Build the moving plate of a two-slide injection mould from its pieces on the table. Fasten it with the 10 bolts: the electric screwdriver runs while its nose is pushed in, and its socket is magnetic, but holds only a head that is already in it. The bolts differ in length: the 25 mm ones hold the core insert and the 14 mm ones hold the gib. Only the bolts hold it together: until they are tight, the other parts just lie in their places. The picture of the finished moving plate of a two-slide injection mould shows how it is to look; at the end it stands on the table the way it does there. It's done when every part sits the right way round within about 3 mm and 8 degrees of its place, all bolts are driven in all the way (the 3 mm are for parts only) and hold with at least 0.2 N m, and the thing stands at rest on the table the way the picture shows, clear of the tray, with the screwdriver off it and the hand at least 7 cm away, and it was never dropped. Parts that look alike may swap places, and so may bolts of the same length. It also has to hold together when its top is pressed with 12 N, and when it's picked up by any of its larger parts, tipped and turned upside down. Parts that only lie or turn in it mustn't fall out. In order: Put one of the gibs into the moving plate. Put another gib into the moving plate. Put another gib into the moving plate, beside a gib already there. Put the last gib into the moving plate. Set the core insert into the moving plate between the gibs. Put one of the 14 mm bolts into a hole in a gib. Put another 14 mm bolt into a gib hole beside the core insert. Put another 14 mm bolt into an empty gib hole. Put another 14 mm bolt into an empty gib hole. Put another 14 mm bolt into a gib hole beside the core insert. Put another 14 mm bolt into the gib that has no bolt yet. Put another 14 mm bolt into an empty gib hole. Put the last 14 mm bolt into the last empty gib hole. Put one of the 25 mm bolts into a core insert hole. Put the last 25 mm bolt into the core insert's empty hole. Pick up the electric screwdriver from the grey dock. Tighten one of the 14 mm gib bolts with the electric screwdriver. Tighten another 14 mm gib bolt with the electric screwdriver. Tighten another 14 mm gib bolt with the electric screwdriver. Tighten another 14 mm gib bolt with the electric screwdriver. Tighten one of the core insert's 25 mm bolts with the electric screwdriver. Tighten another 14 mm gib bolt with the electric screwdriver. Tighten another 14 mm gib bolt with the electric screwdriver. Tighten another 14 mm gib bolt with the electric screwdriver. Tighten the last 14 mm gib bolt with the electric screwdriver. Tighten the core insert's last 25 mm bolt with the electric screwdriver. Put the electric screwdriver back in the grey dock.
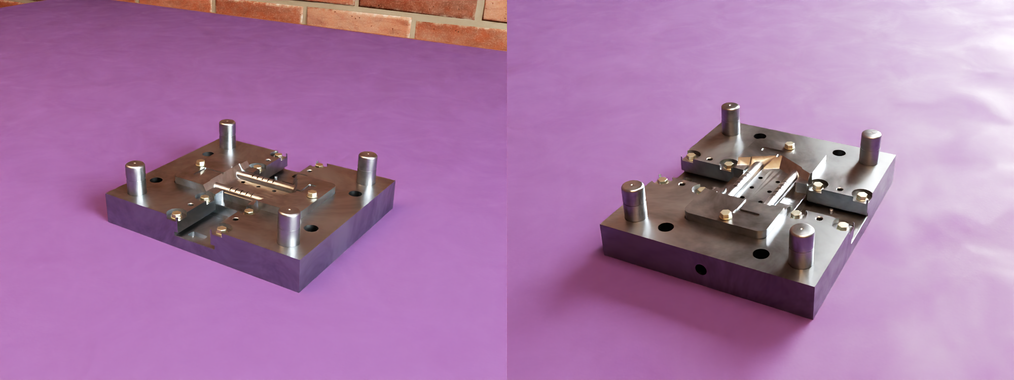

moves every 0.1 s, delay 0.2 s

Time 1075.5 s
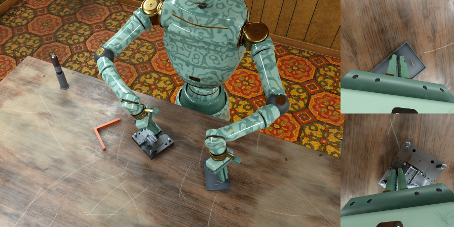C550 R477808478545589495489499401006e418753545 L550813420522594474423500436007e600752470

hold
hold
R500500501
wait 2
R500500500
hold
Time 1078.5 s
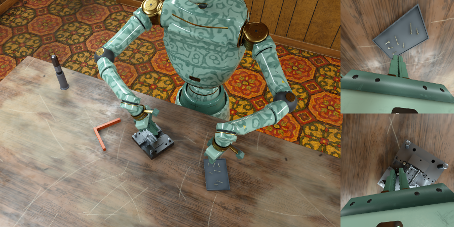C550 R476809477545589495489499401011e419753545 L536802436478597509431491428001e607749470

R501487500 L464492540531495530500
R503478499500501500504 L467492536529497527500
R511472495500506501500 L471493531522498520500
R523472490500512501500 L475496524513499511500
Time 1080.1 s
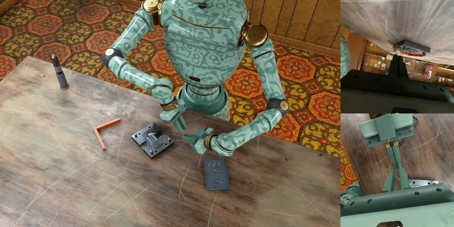C550 R506788464538588472440500420015e432741528 L509799463429548552441501419001e605767478

hold
hold
hold
hold
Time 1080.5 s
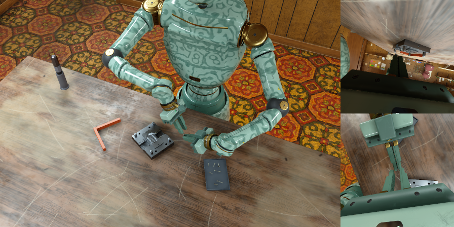C550 R506788464539588472440500420015e432741528 L509799463429548552441501419001e605767478

hold
hold
hold
hold
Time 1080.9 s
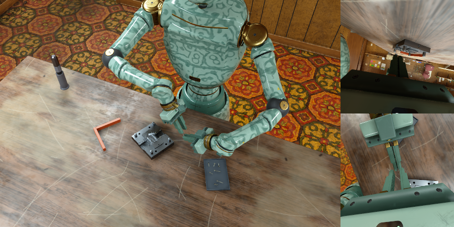C550 R506788464539588472440500420015e432741528 L509799463429548552441501419001e605767478

hold
hold
hold
hold
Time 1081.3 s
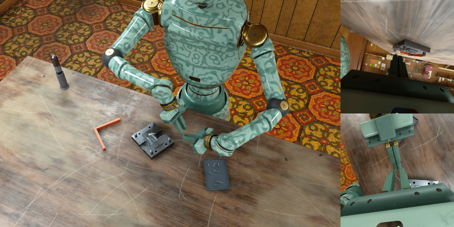C550 R506788464539588472440500420015e432741528 L509799463429548552441501419001e605767478

hold
hold
hold
hold
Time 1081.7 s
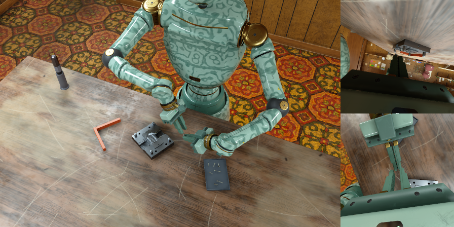C550 R506788464539588472440500420015e432741528 L509799463429548552441501419001e605767478

hold
hold
hold
hold
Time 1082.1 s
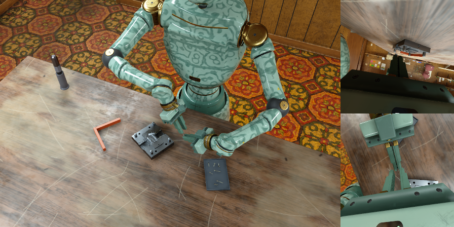C550 R506788464539588472440500420015e432741528 L509799463429548552441501419001e605767478

hold
hold
hold
hold
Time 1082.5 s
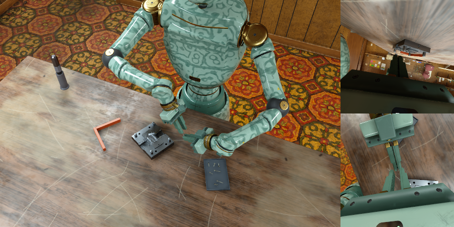C550 R506788464539588472440500420015e432741528 L509799463429548552441501419001e605767478

hold
hold
hold
R500501500
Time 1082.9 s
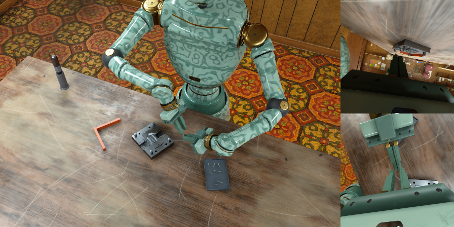C550 R506788464539588472440500420015e432741528 L509799463429548552441501419001e605767478

R501503499
R503506498
R504508498
R504509498
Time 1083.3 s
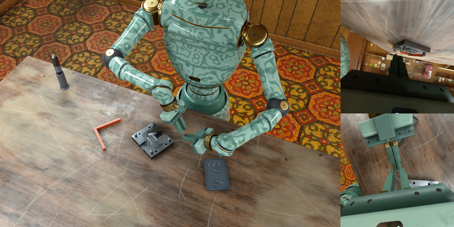C550 R506790464539588472440500420015e432742528 L509799463429548552441501419001e605767478

R503508497500501500500
R503505498
R502502499
hold
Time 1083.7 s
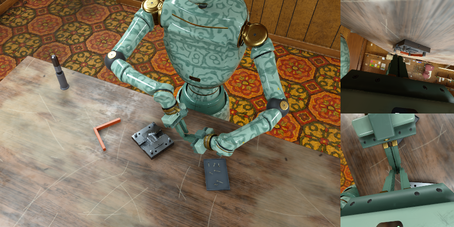C550 R508793463538588472440501420015e434744527 L509799463429548552441501419001e605767478

hold
R500500501500500500485
hold
hold
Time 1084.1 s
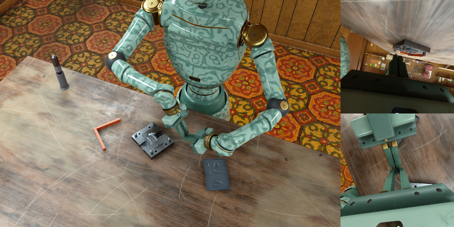C550 R508794462538588472440501420014e435744527 L509799463429548552441501419001e605767478

hold
hold
hold
hold
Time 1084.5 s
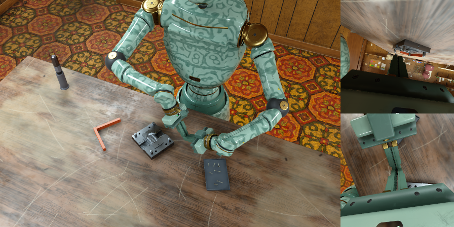C550 R508794462538588472440501420006e434744527 L509799463429548552441501419001e605767478

hold
hold
hold
hold
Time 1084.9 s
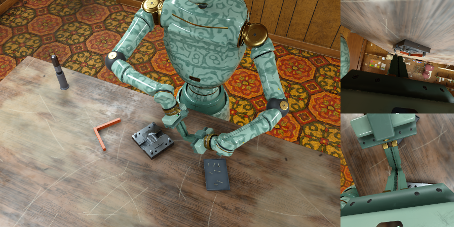C550 R508794462538588472440501420006e434744527 L509799463429549552441501419001e605767478

hold
hold
hold
hold
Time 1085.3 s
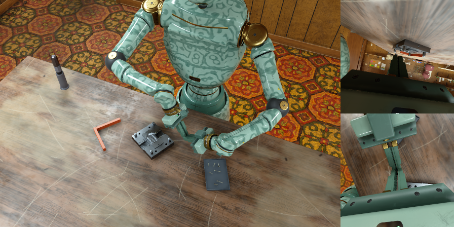C550 R508794462538588472440501420006e434744527 L509799463429549552441501419001e605767478

hold
hold
hold
hold
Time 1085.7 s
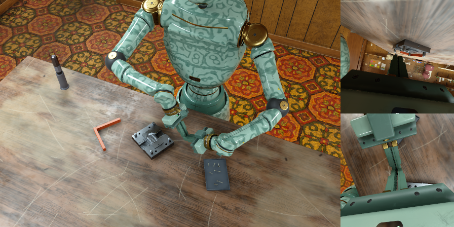C550 R508794462538588472440501420006e434744527 L509799463429549552441501419001e605767478

hold
hold
L500499501500500500515
L500499501500500500507
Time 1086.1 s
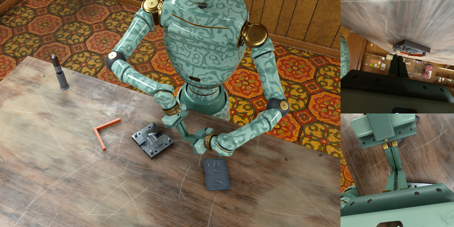C550 R508794462538588472440501420006e434744527 L509799463429549552441501419001e605767478

hold
hold
L501499499
R500498500 L504497498
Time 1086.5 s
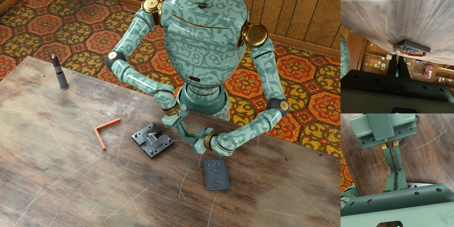C550 R508794462538588472440501420006e434744527 L509798463429548552441501419007e605767478

R499497501 L507495495499501500500
R497496503500501500500 L512493491497501500500
R490498507500503500500 L515494487491502498500
R479503513500507500500 L517498484482505495500
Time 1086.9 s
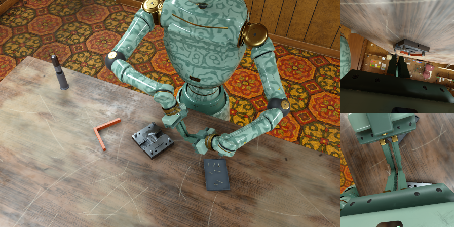C550 R508793463538588472440501420006e434744527 L511797462430549552441500420007e606766478

R469509518500511500500 L517504482474509492500
R463514522500513500500 L518507481468512489500
R465517522501512501500 L518508479465515486500
R473519518501510501500e481505521 L519508478465517484500e497489493
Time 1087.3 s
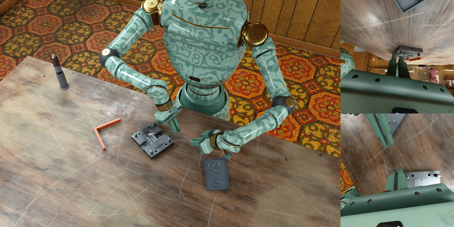C550 R498795468535588467430500428006e427745533 L519798454439568541433483428007e609761476

R482518511500507500500 L519508478466519483500
R492513506500503500500 L519507478469521481500
R498508502 L519506478471521478500
R500504500 L519506479474520477500
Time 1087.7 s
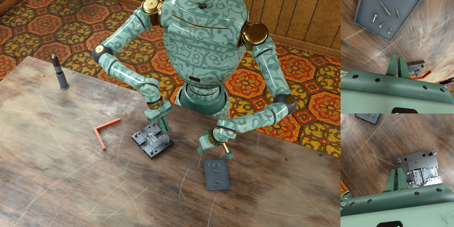C550 R487803475530588463422500438006e418748543 L528801443469595508410474466007e608755473

R500502500 L516508482479518479500
L512513487485513484500
L507516492491508489500
L503514497
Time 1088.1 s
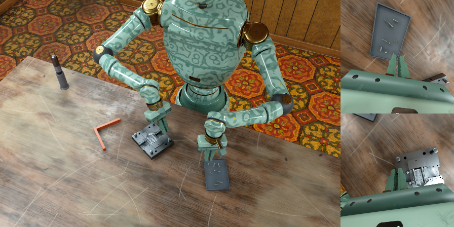C550 R487805475529588463422500438006e418749543 L534803435495599484400494493007e604753471

L501509500
L500504501
R500500501 L499502501
hold
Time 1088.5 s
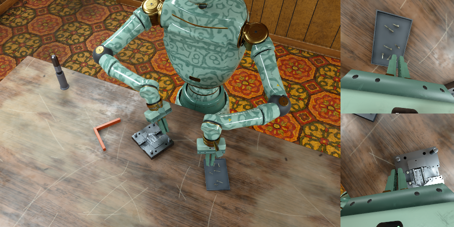C550 R487805475529588463422500438006e418749543 L535808433501598479400500498007e602755471

hold
hold
R500499500
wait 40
R500500501 L500502501
R500501501 L501504501
R500503500 L501507500
